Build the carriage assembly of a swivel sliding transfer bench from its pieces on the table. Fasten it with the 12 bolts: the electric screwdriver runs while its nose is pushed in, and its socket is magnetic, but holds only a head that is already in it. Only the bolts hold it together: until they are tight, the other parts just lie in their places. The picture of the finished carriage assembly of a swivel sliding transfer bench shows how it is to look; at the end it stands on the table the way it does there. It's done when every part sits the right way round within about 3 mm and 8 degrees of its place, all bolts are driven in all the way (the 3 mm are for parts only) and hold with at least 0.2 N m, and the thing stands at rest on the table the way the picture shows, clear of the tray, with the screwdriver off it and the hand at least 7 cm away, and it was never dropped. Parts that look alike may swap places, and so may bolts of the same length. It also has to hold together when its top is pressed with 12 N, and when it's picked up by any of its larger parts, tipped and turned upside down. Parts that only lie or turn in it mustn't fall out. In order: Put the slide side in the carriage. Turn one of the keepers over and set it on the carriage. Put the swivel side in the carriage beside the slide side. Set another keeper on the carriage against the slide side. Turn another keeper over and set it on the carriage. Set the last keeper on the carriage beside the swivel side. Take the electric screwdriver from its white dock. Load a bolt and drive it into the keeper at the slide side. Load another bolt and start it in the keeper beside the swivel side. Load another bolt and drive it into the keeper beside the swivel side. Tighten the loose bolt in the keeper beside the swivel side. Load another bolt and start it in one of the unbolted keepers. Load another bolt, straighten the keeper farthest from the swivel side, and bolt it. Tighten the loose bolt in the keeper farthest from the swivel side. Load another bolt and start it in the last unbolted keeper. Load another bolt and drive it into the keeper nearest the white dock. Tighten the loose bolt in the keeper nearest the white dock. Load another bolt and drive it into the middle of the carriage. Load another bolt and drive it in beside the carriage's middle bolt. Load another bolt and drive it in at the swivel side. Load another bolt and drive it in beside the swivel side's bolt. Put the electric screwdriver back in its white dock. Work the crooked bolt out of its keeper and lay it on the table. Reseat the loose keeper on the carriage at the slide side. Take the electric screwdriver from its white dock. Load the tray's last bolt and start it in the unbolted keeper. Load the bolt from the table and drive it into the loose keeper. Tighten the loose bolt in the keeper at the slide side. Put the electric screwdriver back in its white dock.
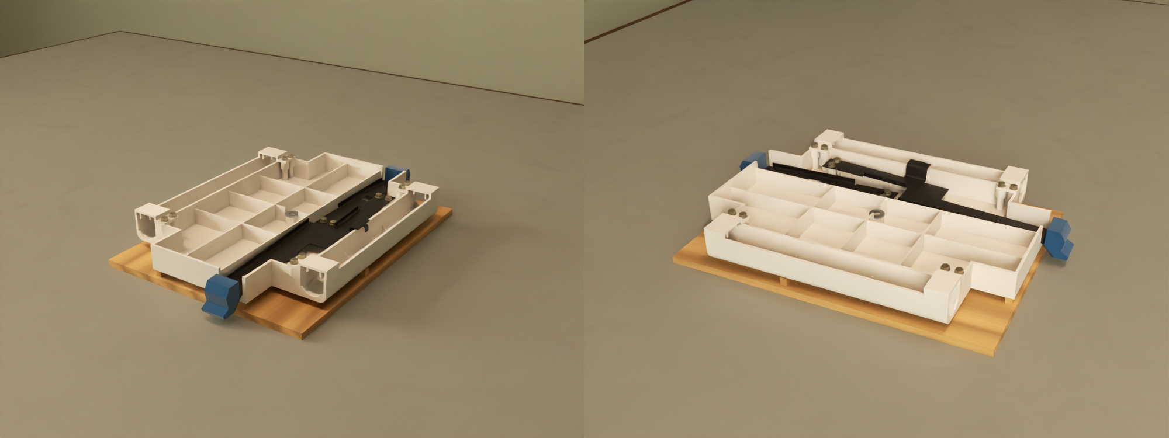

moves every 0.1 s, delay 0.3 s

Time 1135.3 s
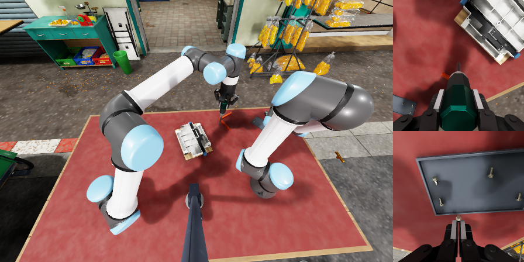C557 R641699405527594520439501579002 L540638383500600497410501545033

R455497494483495510500
R455498494484495510500
R455498495484495511500
R454497496484495512500
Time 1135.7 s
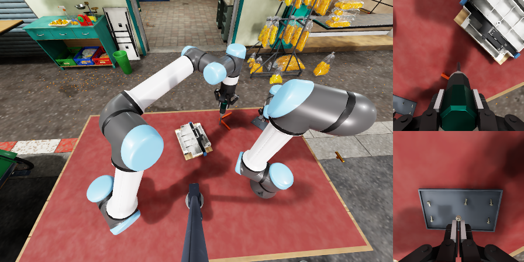C557 R621695402512599497432510573002 L540638383500600497411501545033

R454497495484495512500
R455498495484495512500
R455499495484496512500
R456498495485496513500
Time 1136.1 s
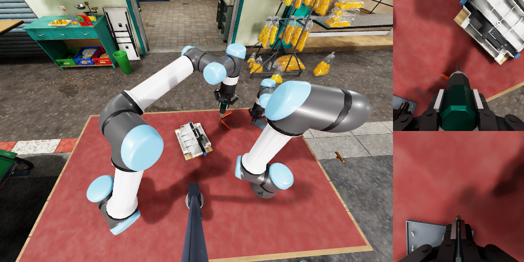C557 R604694400500598478426514565002 L540638383500600497411501545033

R456497495486496513500
R456497496486496513500
R455497496485497514500
R456498497486497515500
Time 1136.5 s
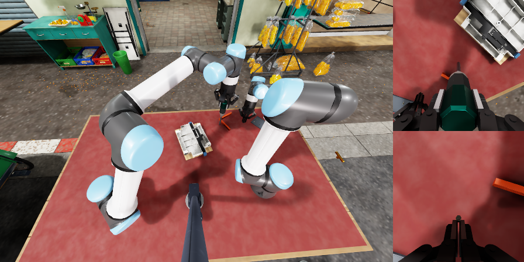C557 R584693398485589457419514557002 L540638383500600497411501545033

R457498497487497515500
R457497497486497514500
R457497496486497514500
R456497493487497514500
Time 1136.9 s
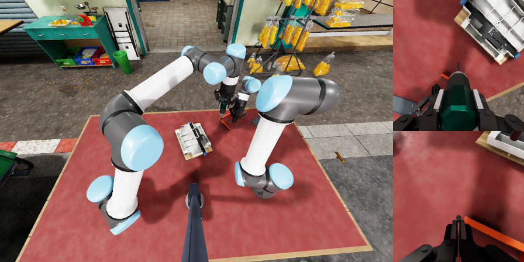C557 R565691397472574439414508550002 L540638383500600497411501545033

R462498486490499511500
R472499479494500506500
R481500478497500503500
R488500482
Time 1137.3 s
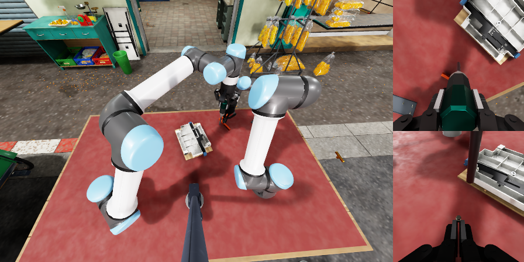C557 R547689393463557427411501545002 L540638383500600497411501545033

R495501489
R498500495
hold
hold
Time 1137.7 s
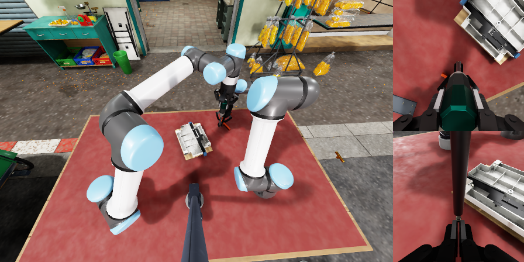C557 R541689385462554425411499545002 L540638383500600497411501545033

hold
hold
hold
hold
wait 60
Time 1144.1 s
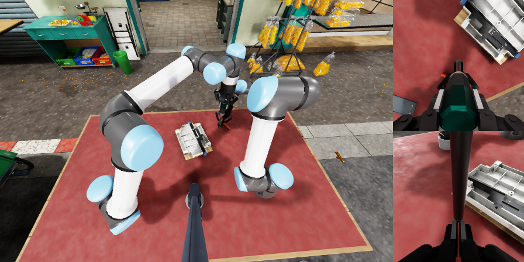C557 R541689385462554425411499545002 L540638383500600497411501545033

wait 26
L500500500
L499503498
L498504496
L498501497
hold
L500499500
L500500500
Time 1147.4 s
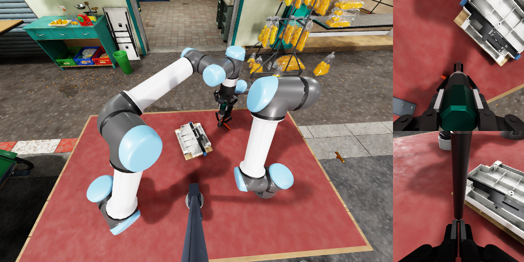C557 R541689385462554425411499545002 L539640382500600497411501545033

L500500500
L500500500
hold
L500500500
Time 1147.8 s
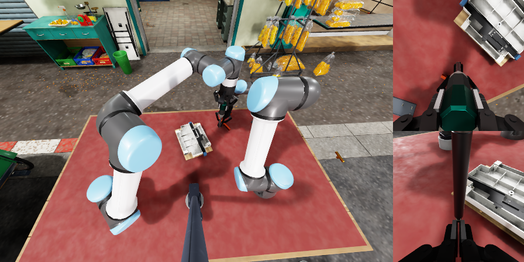C557 R541689385462554425411499545002 L539640382500600497411501545033

hold
hold
L500500500
hold
hold
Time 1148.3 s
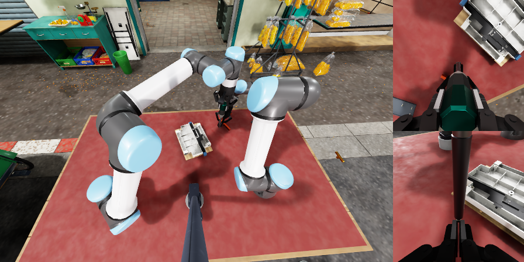C557 R541689385462554425411499545002 L539640382500600497411501545033

L500500500
hold
hold
hold
L500500500
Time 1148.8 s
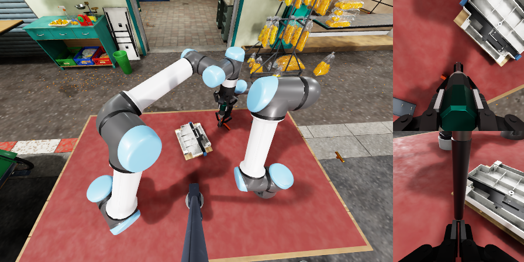C557 R541689385462554425411499545002 L539641382500600497411501545033

hold
L500500500500498500500
L500499500500492500500
L500500500500485500500
L500500500500482500500
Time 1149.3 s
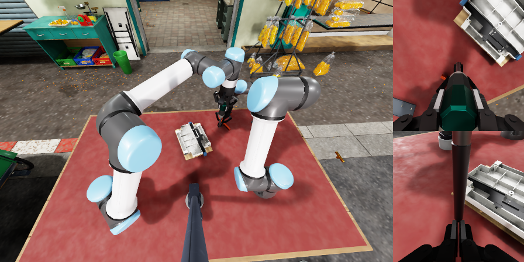C557 R541689385462554425411499545002 L539641382500600497410501543033

L500500500500482500500
L500499500500482499500
L500500500500482499500
L500500500500482500500
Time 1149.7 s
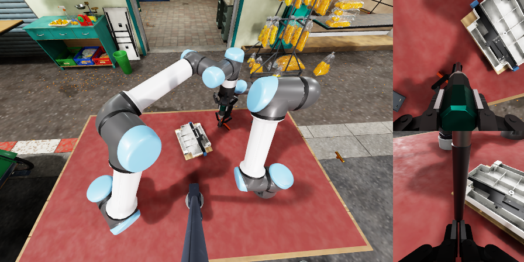C557 R541689385462554425411499545002 L539641382501600497402501520033

L501500500500486500500
L500500500500499500500
L500501500500512499500
R500499500 L500501500500518499500
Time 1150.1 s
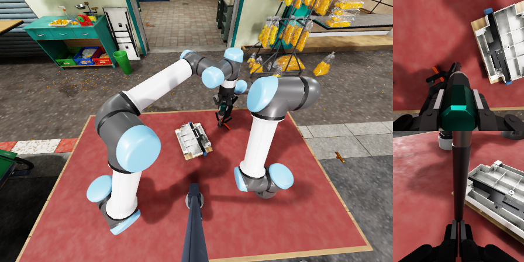C557 R541689385462554425411499545002 L539641382501600497400501494033

L501501500500519500500
L501500500500519500500
L500501500500518500500
L500501500500518499500
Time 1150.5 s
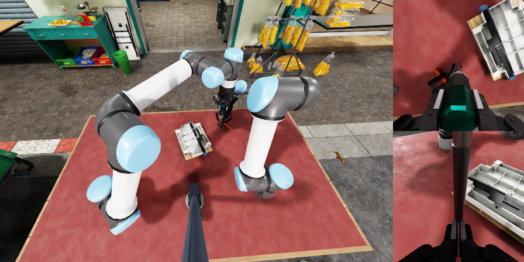C557 R541689385462555425411499545001 L539642382501600497401501517033

L500500500500518499500
L500500500500518500500
L500500500500518500500
L500500500500518500500
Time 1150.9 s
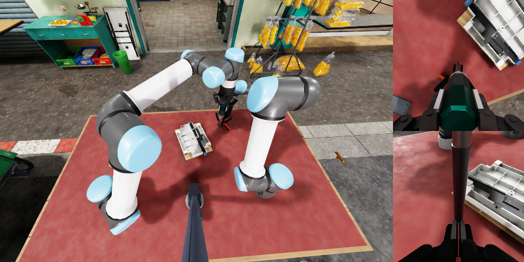C557 R541689385462555425411499545001 L539641382500600497410502543033

L500500500500518500500
L500499500500518500500
L500499500500518500500
L500499500500519500500
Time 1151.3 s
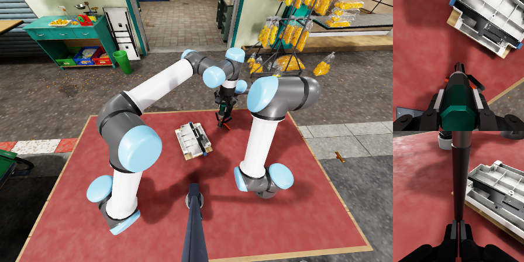C557 R541689385462554425411499545002 L539641382499600497425501566033

L500500500500516500500
L500500500500509500500
L500499500
hold
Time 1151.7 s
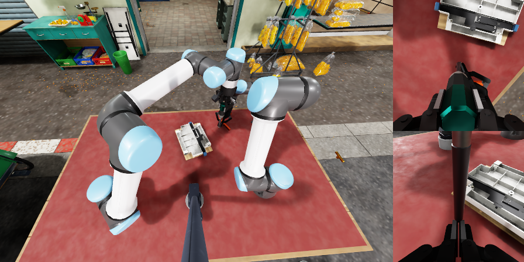C557 R541689385462554425411499545001 L539641382499600498446501584033

hold
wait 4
L500499500500496500500
L500499500500489500500
L500500500500483500500
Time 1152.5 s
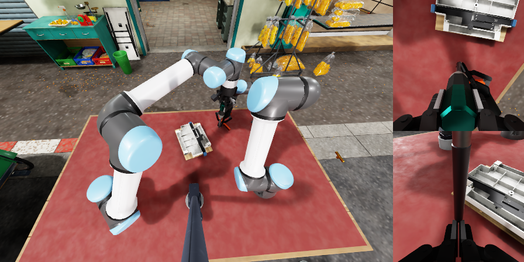C557 R541689385462554425411499545001 L539641382499600498447501585033

L500500500500482500500
L500499500500482500500
L500499500500482500500
L500499500500482500500
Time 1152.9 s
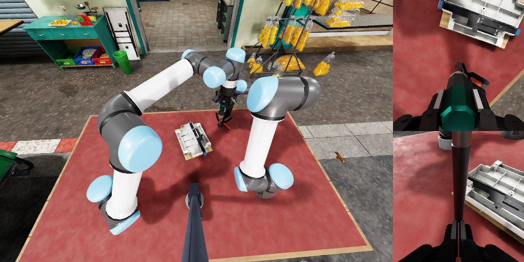C557 R541689385462554425411499545001 L539641382499600498431501572033

L500500500500482500500
L500500500500482500500
L500500500500482499500
L500500500500482499500
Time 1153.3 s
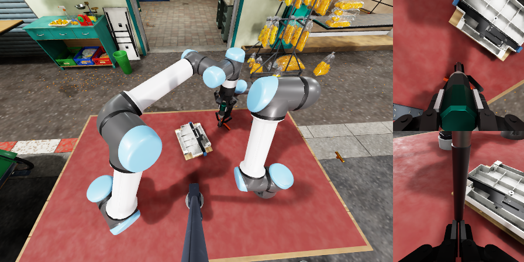C557 R541689385462554425411499545001 L539641382500600497413501550033

L500500500500482500500
L500499500500482500500
L500499500500482500500
L500500500500482500500
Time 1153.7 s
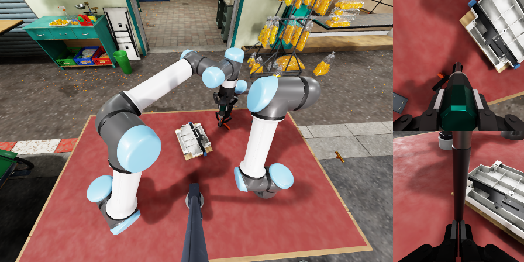C557 R541689385462554425411499545001 L539642382501600497403501524033

L500501500500482500500
L500501500500486500500
hold
hold
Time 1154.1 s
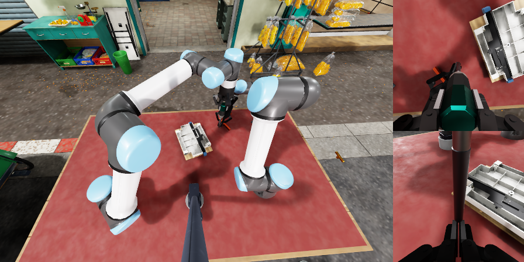C557 R541689385462554425411499545001 L539642382501600497400501497033

L500501500500500499500
hold
hold
hold
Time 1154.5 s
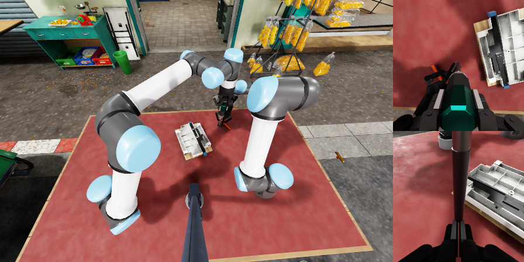C557 R541689385462555425411499545001 L539642382502600497400501491033

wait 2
L500500500
R500500500500500500514
R500500500500500500506
L501499500
hold
R500500500 L500498500
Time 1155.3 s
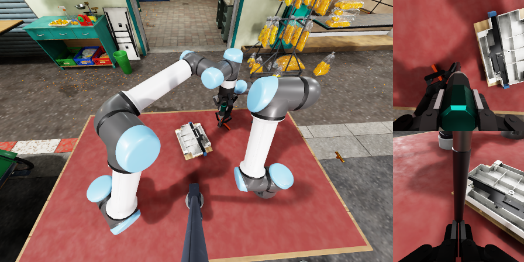C557 R541690385462555425411500545017 L539642382502600497400502491033

L499495499
L499490497
R502500503 L496487491
R504499507 L493488485
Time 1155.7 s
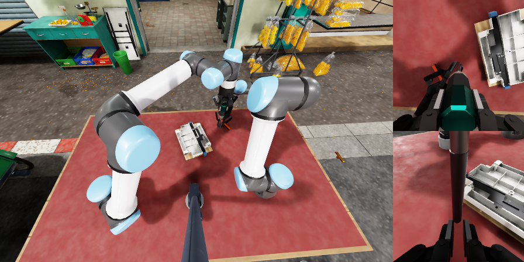C557 R541689385462555425411499545012 L539642382502600497400502491033

R503499506 L494491487
R501500503
hold
L500499500
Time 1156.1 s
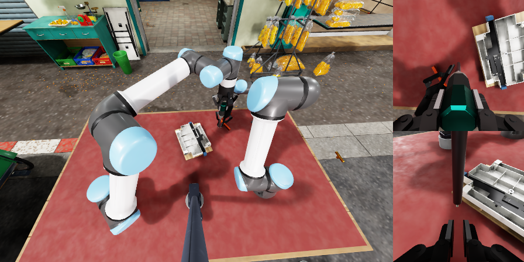C557 R542689387462555425411499545012 L537637378503600497400502491033

hold
hold
hold
hold
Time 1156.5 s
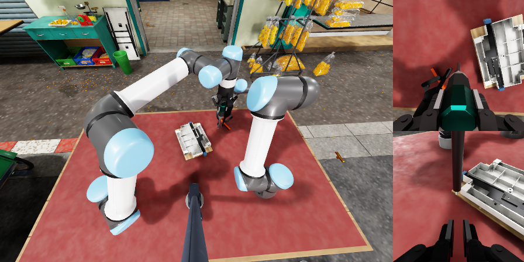C557 R542689387462555425411499545012 L537637377502600497400502491033

hold
hold
hold
hold
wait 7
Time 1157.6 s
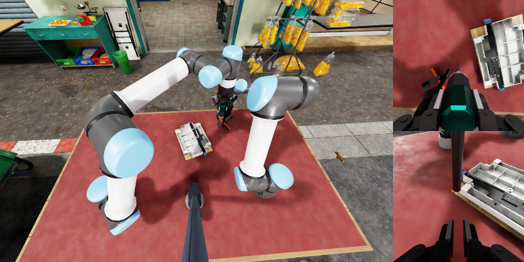C557 R542689387462555425411499545012 L537637377502600497400502491033

hold
hold
hold
hold
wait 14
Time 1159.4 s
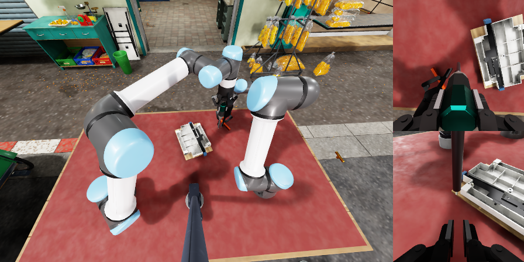C557 R542689387462555425411499545012 L537637377502600497400502491033

hold
hold
hold
hold
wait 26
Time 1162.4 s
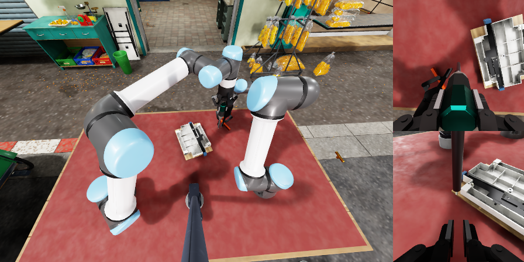C557 R542689387462555425411499545012 L537637377502600497400502491033

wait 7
R502500503 L497500500
R504500508 L492500501500502500500
R500500514501498501500 L482501502500505500500
R490501518505493503500 L471503504500507500500
R480501517507489504503 L462504504500509500500
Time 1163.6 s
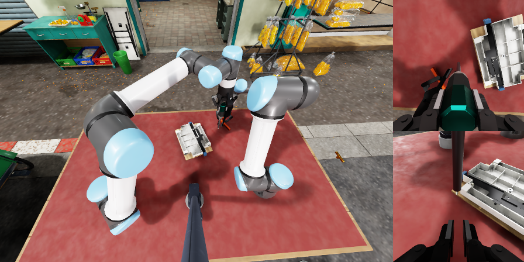C557 R543689389462555425411499545012 L535638377502600497400502492033

R472501513509487504500 L456505505500510501500
R468502510510486505495 L454504505500511501500
R466500508510486506500 L452504504500511500500
R468501507510486505495 L453503504500511500500
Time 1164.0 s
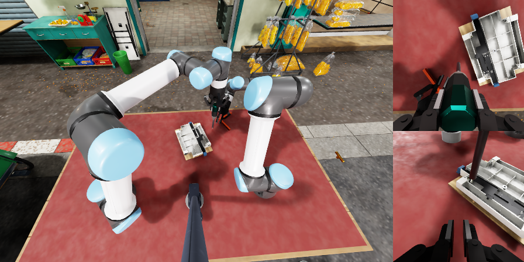C557 R537690395468559426406493534015 L522640379502600497400502503033

R468501508510486505505 L452503505500512501500
R469502509510487505500 L454504505500511501500
R467502509510486506500 L452505505500511500500
R467502508510486506500 L453505506500511500500
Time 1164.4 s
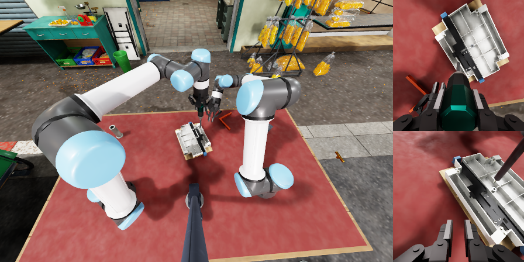C557 R523690399480568430402482511010 L501642381502600497402502520033

R468501508510487505500 L455505506500511501500
R470505507509488505500 L461509505500509501500
R476514506507490504500 L473516504500507501500
R485518504505494502500 L484519502500504501500
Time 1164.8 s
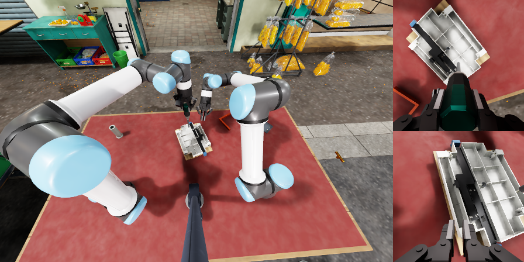C557 R509691403488577437404474486010 L480645384501600497407502537033

R493517502503497501500 L493517501
R499511501 L499510500
L500504500
R500501500
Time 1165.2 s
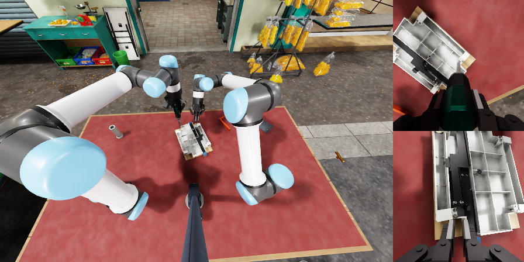C557 R499697405493582443408472471010 L470653385500600497411502545033

hold
hold
hold
hold
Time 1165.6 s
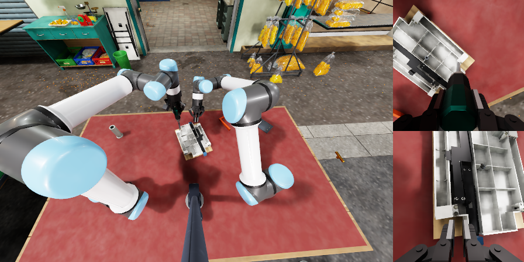C557 R500699405492582444408472471010 L470654385500600497411501545033

hold
hold
hold
hold
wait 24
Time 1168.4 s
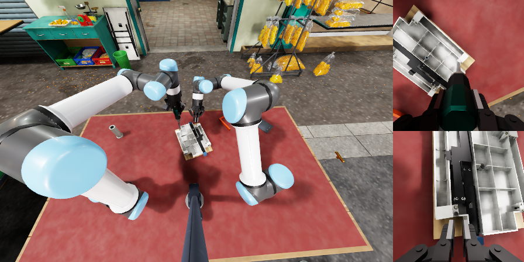C557 R499699405492582444408472471010 L470654385500600497411501545033

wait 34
R500503500 L500501499
R500509500 L499503499
R501516500 L499505499
R501521501500501500500 L499505498
R501519501 L499503498
R501514500
